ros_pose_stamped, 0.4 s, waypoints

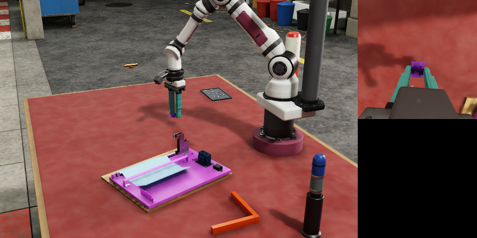R 269 -296 812, 0 0 -100, -30 95 -1, 27. Camera 795 1218 1456, -31 -87 -38, -94 34 -2
pose: {position: {x: 0.2689, y: -0.2958, z: 0.8122}, orientation: {x: -0.152, y: 0.988, z: -0.003, w: 0.001}}
gripper: {position: 0.0273}

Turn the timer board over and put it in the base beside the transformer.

pose: {position: {x: 0.2666, y: -0.1956, z: 0.9357}, orientation: {x: -0.336, y: 0.942, z: 0.000, w: 0.000}}
gripper: {position: 0.0000}
